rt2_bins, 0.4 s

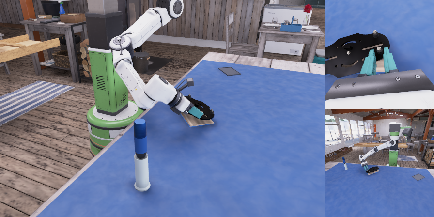R 630 -384 61, 54 56 -62, 72 -70 0, 22. Base. Camera 891 -1287 557, -37 81 -46, 91 42 0

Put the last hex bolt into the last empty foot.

0 132 132 130 130 126 128 181 128 128 128
